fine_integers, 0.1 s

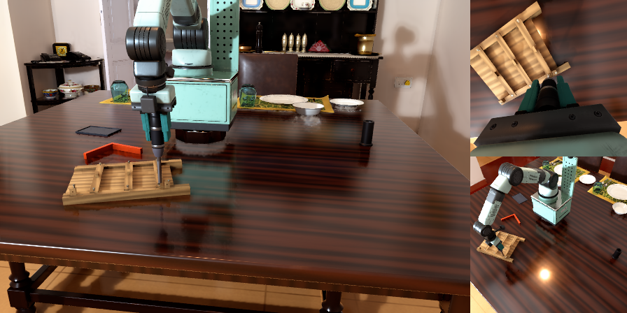R 536 10 160, -20 1 -98, -1 100 1, 34. Camera 1436 313 429, -94 -12 -33, -13 99 1
53649,962,15972,229,-29428,-101,3355

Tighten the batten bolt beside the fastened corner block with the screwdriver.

53628,978,15952,236,-29398,-140,2416
